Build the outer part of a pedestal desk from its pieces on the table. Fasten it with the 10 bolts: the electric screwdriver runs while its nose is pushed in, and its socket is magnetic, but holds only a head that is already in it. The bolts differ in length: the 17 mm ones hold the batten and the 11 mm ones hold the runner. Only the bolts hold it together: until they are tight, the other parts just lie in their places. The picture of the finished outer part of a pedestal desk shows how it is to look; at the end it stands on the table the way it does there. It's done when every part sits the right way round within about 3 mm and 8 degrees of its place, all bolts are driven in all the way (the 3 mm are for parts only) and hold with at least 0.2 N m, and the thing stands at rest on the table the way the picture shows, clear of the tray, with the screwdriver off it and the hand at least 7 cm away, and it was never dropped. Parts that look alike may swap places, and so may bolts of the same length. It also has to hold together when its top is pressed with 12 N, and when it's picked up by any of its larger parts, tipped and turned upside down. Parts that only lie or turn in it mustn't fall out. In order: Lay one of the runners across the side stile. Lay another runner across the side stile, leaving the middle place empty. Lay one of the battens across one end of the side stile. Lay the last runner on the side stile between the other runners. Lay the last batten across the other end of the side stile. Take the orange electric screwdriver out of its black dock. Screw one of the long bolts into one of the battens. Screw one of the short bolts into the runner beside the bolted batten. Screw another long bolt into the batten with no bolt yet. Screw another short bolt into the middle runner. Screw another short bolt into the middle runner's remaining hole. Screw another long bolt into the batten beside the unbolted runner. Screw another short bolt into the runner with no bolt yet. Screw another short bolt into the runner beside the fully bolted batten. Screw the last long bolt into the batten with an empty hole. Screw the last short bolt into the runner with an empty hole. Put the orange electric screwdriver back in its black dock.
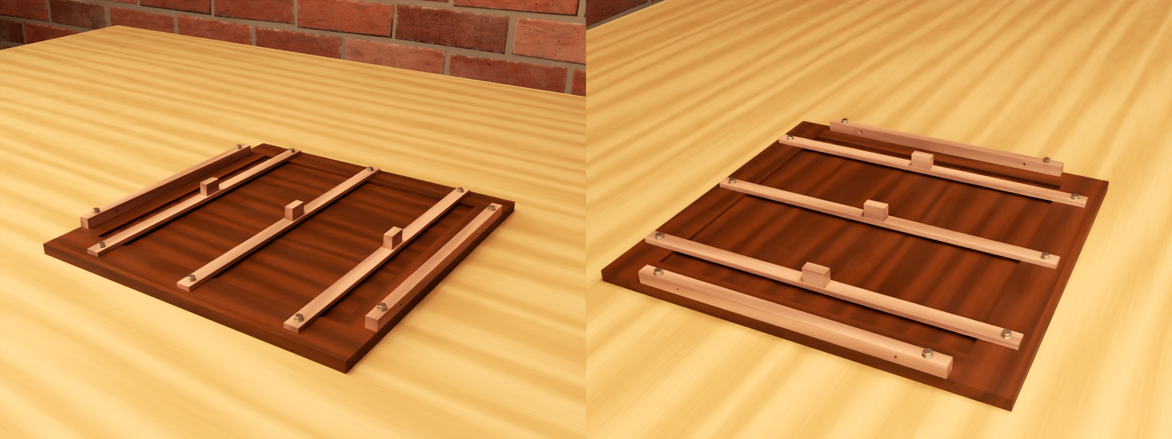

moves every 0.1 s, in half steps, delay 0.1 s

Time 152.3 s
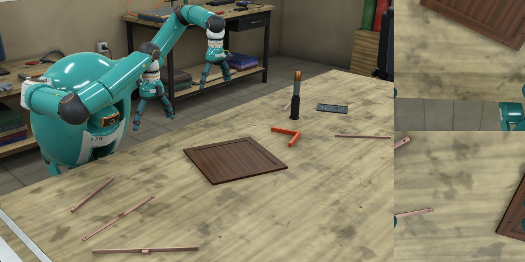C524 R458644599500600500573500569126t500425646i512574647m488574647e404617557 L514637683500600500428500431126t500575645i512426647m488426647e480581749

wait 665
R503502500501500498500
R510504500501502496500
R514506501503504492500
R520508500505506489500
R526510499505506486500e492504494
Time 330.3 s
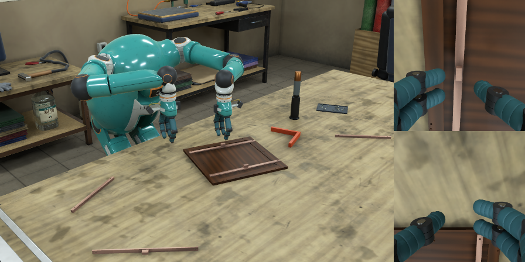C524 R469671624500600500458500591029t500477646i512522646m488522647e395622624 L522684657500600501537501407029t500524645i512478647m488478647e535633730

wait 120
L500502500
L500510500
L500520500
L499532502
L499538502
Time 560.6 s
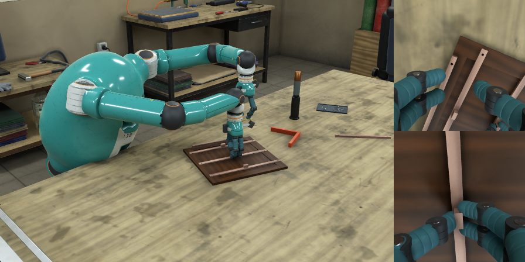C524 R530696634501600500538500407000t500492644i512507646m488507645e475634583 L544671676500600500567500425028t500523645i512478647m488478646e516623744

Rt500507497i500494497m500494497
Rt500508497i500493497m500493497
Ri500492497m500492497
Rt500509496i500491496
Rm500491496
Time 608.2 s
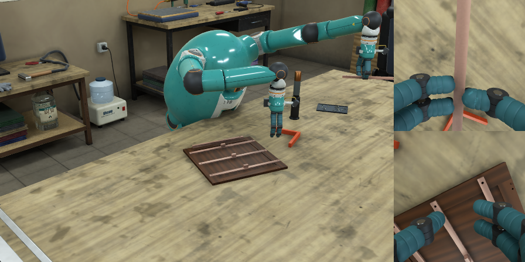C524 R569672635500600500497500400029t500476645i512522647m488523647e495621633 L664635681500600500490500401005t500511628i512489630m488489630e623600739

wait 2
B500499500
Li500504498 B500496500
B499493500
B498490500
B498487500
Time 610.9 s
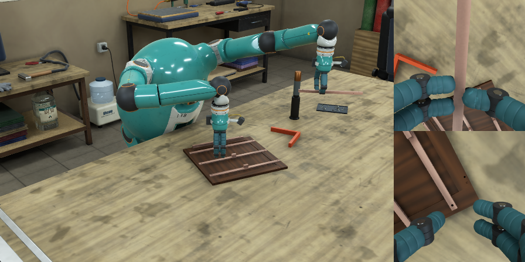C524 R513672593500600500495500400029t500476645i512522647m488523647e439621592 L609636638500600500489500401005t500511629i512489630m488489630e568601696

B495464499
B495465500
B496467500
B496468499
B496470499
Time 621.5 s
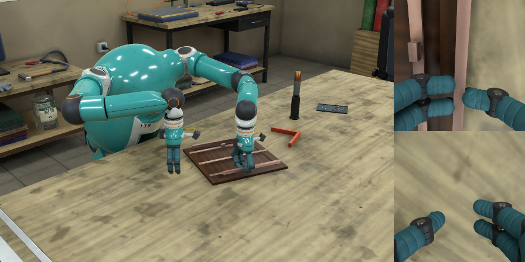C524 R477672567500600500495500400029t500476645i512522647m488523647e403621567 L536694598500600501538501407005t500511629i512489630m488489630e541635672

hold
Lt500495497m500504498
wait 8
Lt500496498
hold
L498504499
L498510499
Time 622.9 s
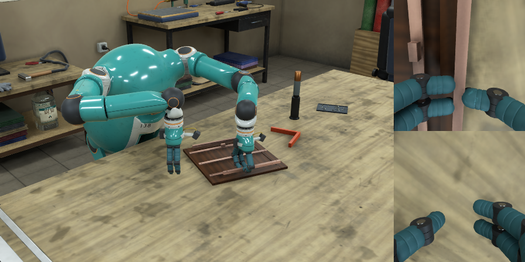C524 R477672567500600500495500400029t500476645i512522647m488522647e403621567 L536694598500600501538501407005t500511628i512489630m488489630e541635672

L498518499500500497500
L500522500
L498520499501500498500
L498514499
L498510499
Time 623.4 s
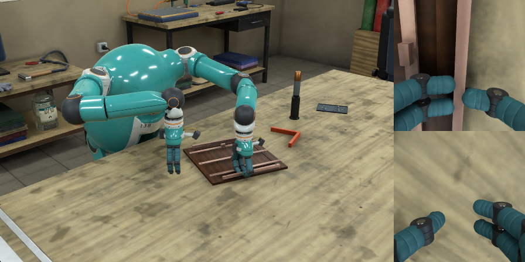C524 R477672567500600500495500400029t500476645i512522647m488522647e403621567 L536698597501600501538501407005t500511628i512489630m488489630e540637672

L500508500
hold
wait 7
L497500500
hold
L497502500
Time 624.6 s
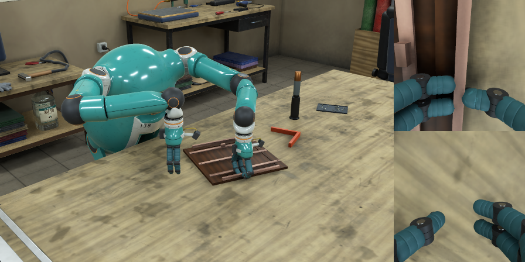C524 R477672567500600500495500400029t500476645i512522647m488523647e403621567 L536699597501600501538501407005t500511628i512489630m488489630e540638671

L498502499500498500500
hold
L500500497500500500500
L501500498500502500500
L502502501
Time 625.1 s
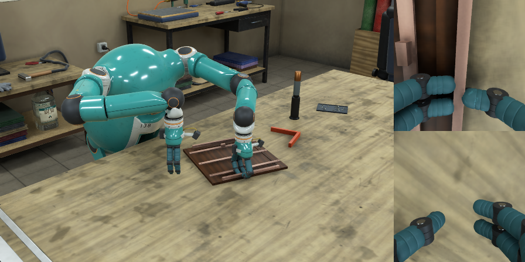C524 R477672567500600500495500400029t500476645i512522647m488523647e403621567 L536699597501600501538501408005t500511628i512489630m488489630e539638671

L503502502
hold
L500500500
L497500498
hold
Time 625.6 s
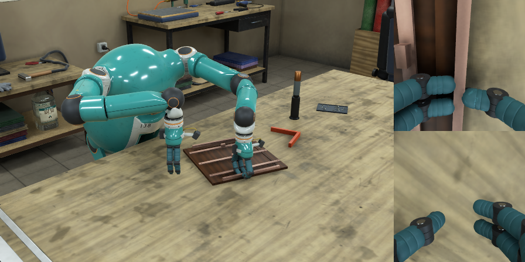C524 R477672567500600500495500400029t500476645i512522647m488522647e403621566 L536700598501600501538501407005t500511628i512489630m488489630e540638672

L498502499
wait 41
Lt500497499i500502499m500502499
Lt500499500i500501500m500501500
Lt500501500i500499500m500499500
Lt500503500i500497500m500497500
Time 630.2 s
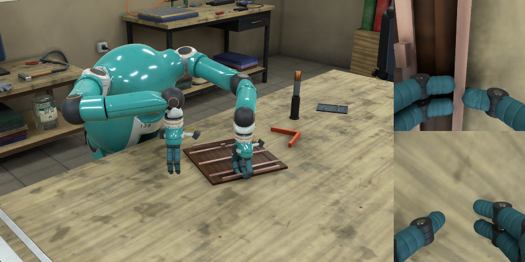C524 R477672567500600500495500400029t500476645i512522647m488522647e403621567 L536700598501600501538501407006t500511629i512488630m488488630e540638671

Lt500504500i500496500m500496500
hold
L502500501
Lm500498500
L502498501
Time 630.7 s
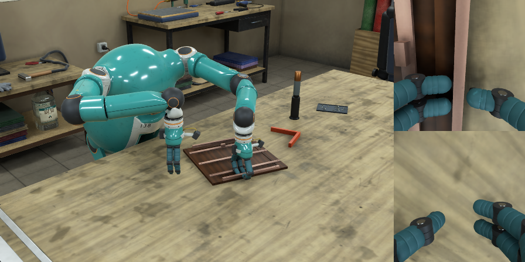C524 R477672567500600500495500400029t500476645i512522647m488523647e403621566 L536700597501600501538501407013t500515629i512485630m488485630e539638671

L500490500
L498478499t500502500i500499500m500499500
L500462500
L502450501499500502500t500504500i500497500m500497500
L502444501t500503501
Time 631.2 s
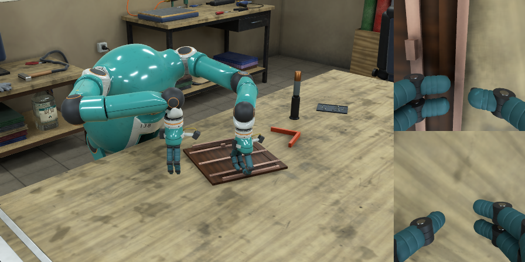C524 R477672567500600500495500400029t500476645i512522647m488523647e403621567 L536694598501600501538501407016t500517629i512484630m488483630e540635671

L500450500499500502500t500503501m500497501
L500466500
L500482500i500499500
L500492500
hold
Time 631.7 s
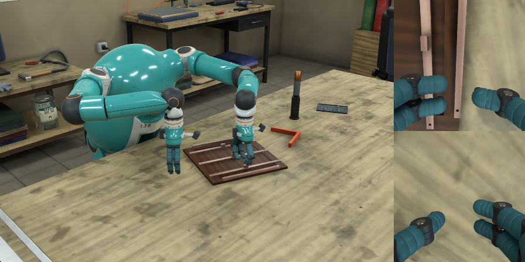C524 R477672567500600500495500400029t500476645i512522647m488522647e403621566 L536684598500600500538500407022t500520630i512481630m488480631e541630672

hold
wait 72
L500496500
L500486500
L500472500
L501458498
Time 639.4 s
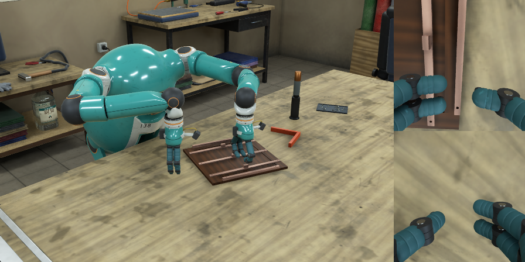C524 R477672567500600500495500400029t500476645i512522647m488523647e403621567 L536682598500600500538500407023t500520630i512481630m488480631e541629672

L503444500
L502428497
L500414497
L497406500
L498404503
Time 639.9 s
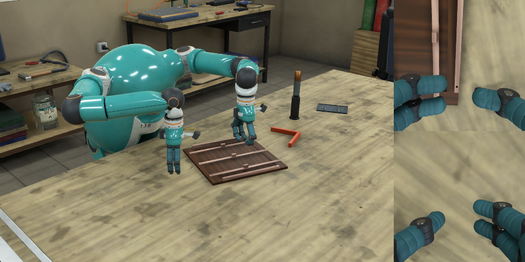C524 R477672567500600500495500400029t500476645i512522647m488522647e403621567 L536663597500600500538500407023t500520630i512481630m488480631e539620671

L502404504
L502412504e476440495
Re500500500 L502428501
L501446498e477458494
L501470498
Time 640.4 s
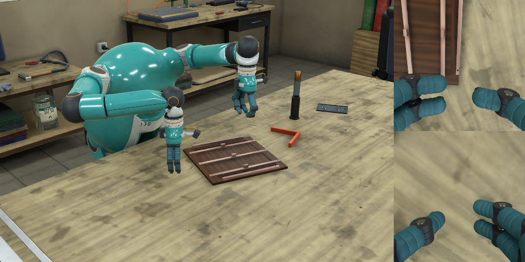C524 R477673567500600500495500400029t500476645i512522647m488523647e403620567 L536640598500600500538500407023t500520630i512481630m488480631e534605669

L500466497
hold
L500498500
hold
L500500500
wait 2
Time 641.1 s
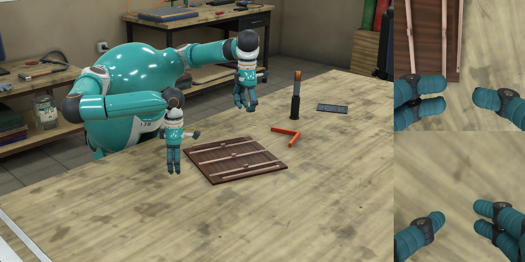C524 R477672567500600500495500400029t500476645i512522647m488523647e403621567 L536635598500600500538500407023t500520630i512481630m488480631e531601668

B500502500
B500505500
B499507500
B499510500
B499513500
B499516500
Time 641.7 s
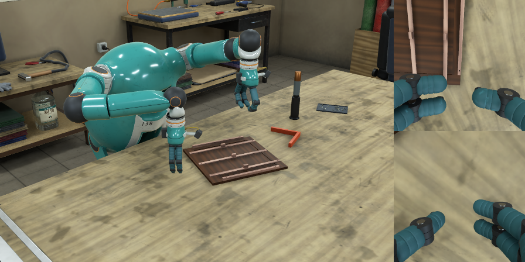C524 R479672569500600500495500400029t500476645i512522647m488523647e404621569 L538635600500600500538500407023t500520630i512481630m488480631e533601670

B498518500
B498520500
B498522500
B498525500
B498527500
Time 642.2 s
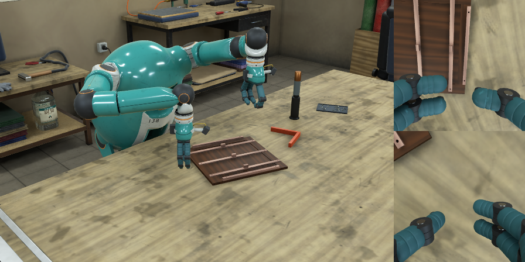C524 R486672577500600500495500400029t500476645i512522647m488523647e411621577 L545635608500600500538500407023t500520630i512481630m488480631e540601678

B497529500
B497531500
B497533500
B497534500
B497535500
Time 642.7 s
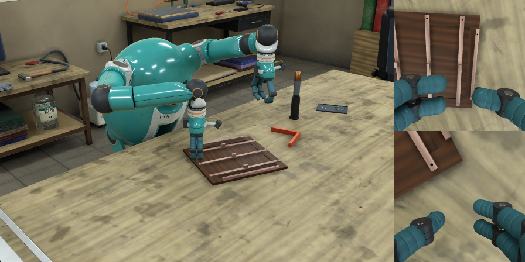C524 R496672589500600500495500400029t500476645i512522647m488523647e422621589 L556635620500600500538500407023t500520630i512481630m488480631e551601691

B497536500
B497537500
B497538500
B496539500
B496540500
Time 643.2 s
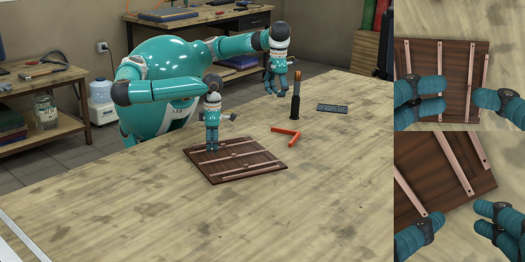C524 R510672605500600500495500400029t500476645i512522647m488523647e435621604 L569635635500600500538500407023t500520630i512481630m488480631e564601706

B497540500
B497539500
B496539500
B496539500
B497538500
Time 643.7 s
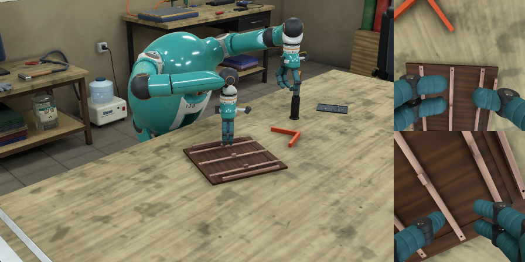C524 R524672621500600500495500400029t500476645i512522647m488523647e450621621 L584635652500600500538500407023t500520630i512481630m488480631e579601722

B497537500
B497537500
B497535500
B497534500
B497533500
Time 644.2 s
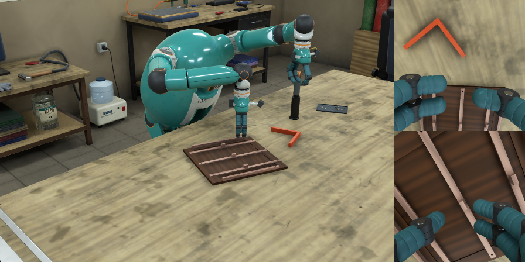C524 R538672637500600500495500400029t500476645i512522647m488523647e463621636 L597635667500600500538500407023t500520630i512481630m488480631e592601738

B497531500
B497529500
B498527500
B498525500
B498523500
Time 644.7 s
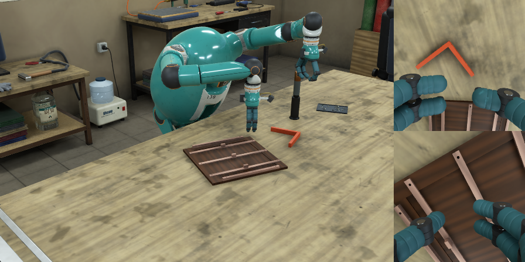C524 R549672649500600500495500400029t500476645i512522647m488523647e474621649 L608635680500600500538500407023t500520630i512481630m488480631e603601750

B498521500
B498518499
B499515500
B499513500
B499510500
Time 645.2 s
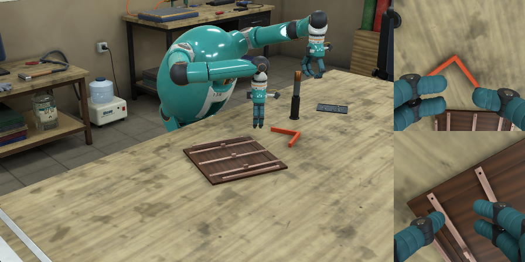C524 R556672658500600500495500400029t500476645i512522647m488523647e481621657 L615635688500600500538500407023t500520630i512481630m488480631e610601758

B499507500
B500505500
hold
hold
hold
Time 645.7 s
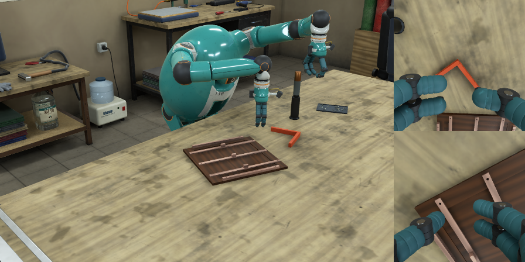C524 R558672660500600500495500400029t500476645i512522647m488523647e484621660 L618635691500600500538500407023t500520630i512481630m488480631e613601761

hold
hold
hold
hold
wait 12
R504494505 L500500507
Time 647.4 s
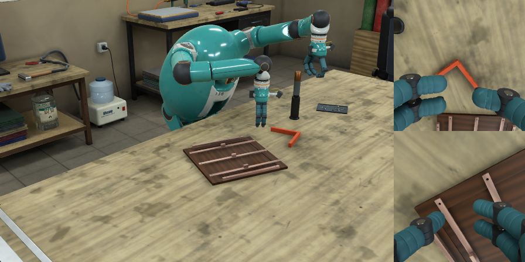C524 R558672660500600500495500400029t500476645i512522647m488523647e484621660 L617635691500600500538500407023t500520630i512481630m488480631e613601761

R509484514t500499500i500501500m500501500 L501498516
R519472529 L505496531e533488533
R527460542t500498500i500503500m500502500 L506492546e544478552
R531450552t500498500m500502500e540482507 L509490563e549472568
R533446561t500497500i500503500m500503500 L510492574e548472577
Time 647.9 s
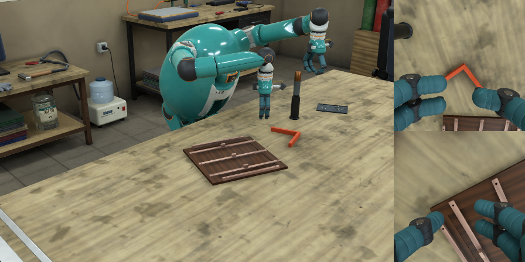C524 R563664667501600500495500400032t500475645i512524647m488524647e488617661 L618634699501600500537500407023t500520630i512481630m488480631e620598768

R536440566500498500500 L513490581
R541432567t500497500i500503500m500503500e556458518 L515484585
R543436566i500502500e556442526 L518490587
R543442566t500498500i500503500m500502500e555440530 L518494587e535498582
R545448567 L515496585
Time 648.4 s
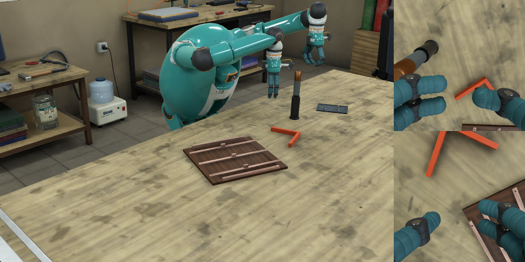C524 R574647685501600499496499400039t500472645i512527647m488527647e502609665 L623630721501600499538499407023t500520630i512481630m488480631e633593791

R544454569t500498500i500502500m500502500e556454538 L514500587
R549446572500498500500 L512488585e517498582
R548462574t500498500i500502500m500502500 L513506588
R554470579t500498500m500502500 L515510585
R555484582t500498500i500502500m500502500 L515520585
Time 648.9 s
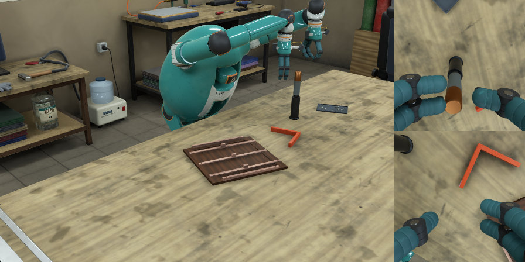C524 R587635705500600500496500400043t500469646i512530647m488530647e519596676 L627631745500600500538500407023t500520630i512481630m488480631e639594813

R555490584 L515516585
R555500587m500502500 L512516585502500501500
R555504584501498498500t500499500i500501500 L511512580
R553504580t500499500 L510510574
R547506568 L507510565
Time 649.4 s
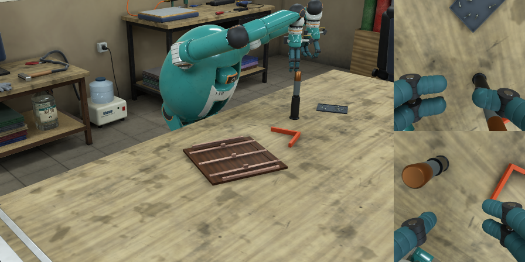C524 R602634728500600500497500400047t500468645i512531647m488532647e537594692 L630635768500600500538500407023t500520630i512481630m488480631e639598837

R538504557 L507510552
R528502540 L506506536
R518500523 L504504522
R509500509 L501502508
hold
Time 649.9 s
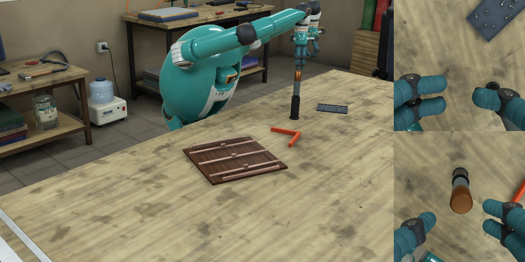C524 R611635740500600500497500400048t500467645i512532647m488532647e546594705 L632637779500600500538500407023t500520630i512481630m488480631e636599851

hold
hold
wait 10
R501502498
R503510500
R504520498
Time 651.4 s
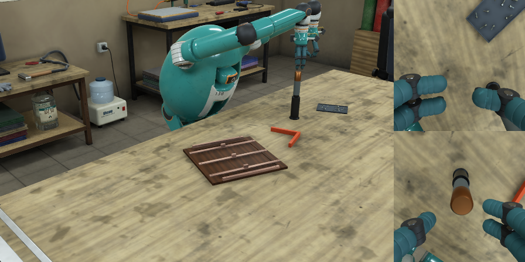C524 R611635739500600500497500400048t500467645i512532647m488532647e546594705 L632637779500600500537500407023t500520630i512481630m488480631e635599851

R504532498498500499500
R504542498
R502552497e499518487
R500560497
R498566499
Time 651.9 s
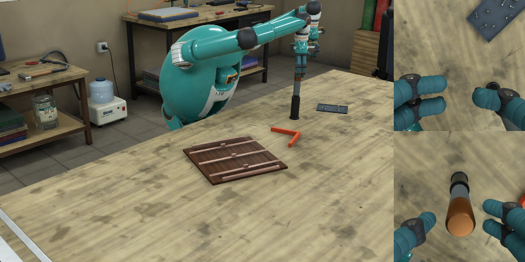C524 R612646739501600499497499400048t500467645i512532647m488532647e547598703 L632637779500600500537500407023t500520630i512481630m488480631e635599851

R499568502
R499564502
R500554500
R500536500
R500518500
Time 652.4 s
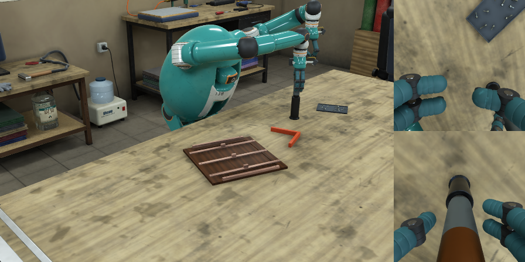C524 R612663739500600500497500400048t500467645i512532647m488532647e548606700 L632637779500600500538500407023t500520630i512481630m488480631e635599851

R500506500
hold
hold
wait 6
R500502500
R500504500
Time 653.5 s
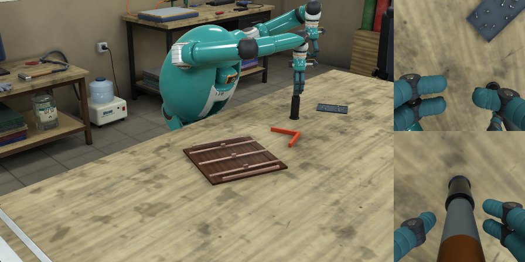C524 R612664739501600500497500400048t500467645i512532647m488532647e548608700 L632637779500600500538500407023t500520630i512481630m488480631e635599851

R498506499
R498506499
R500504500
R500504500
hold
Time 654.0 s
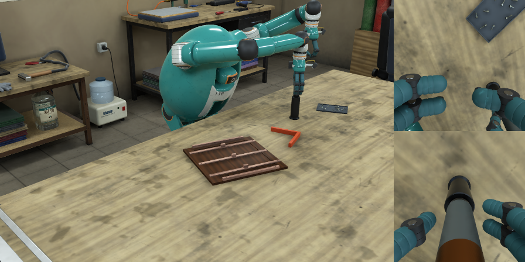C524 R611666739501600500497500400048t500467645i512532647m488532647e548608699 L632637779500600500538500407023t500520630i512481630m488480631e635599851

hold
R500502500
R501504498
R501506498
R500500500
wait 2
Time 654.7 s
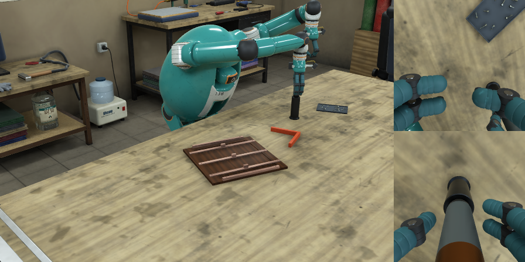C524 R611666739501600500497500400048t500467645i512532647m488532647e548609699 L632637779500600500538500407023t500520630i512481630m488480631e635599851

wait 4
Rt500503500i500497500m500497500
Rt500505500i500495500m500495500
Ri500495500m500495500
Rt500502500i500499500m500498500
Rt500505499i500496499m500496499
Rt500511497i500492498m500492498
Rt500516495i500487497m500487497
